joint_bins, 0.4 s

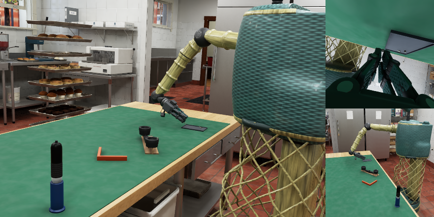R joints 99 11 15 71 -20 -93 7, 655 -262 70, -87 -9 -48, 11 -99 0, 6. Torso joints 737. Base. Camera -456 1397 523, 60 -78 -20, -78 -62 5

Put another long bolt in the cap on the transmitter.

154 113 139 161 111 175 133 0 127 128 128 128
